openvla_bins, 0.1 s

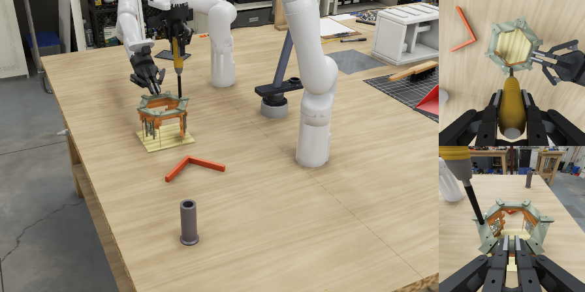R -218 -194 1649, 40 78 -49, -90 23 -38, 8. L -131 -307 1542, 0 86 51, -67 -38 64, 30. Camera 827, 0 -86 -51

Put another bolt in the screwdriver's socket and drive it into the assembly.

128 128 128 128 128 128 27 128 128 128 128 128 128 0
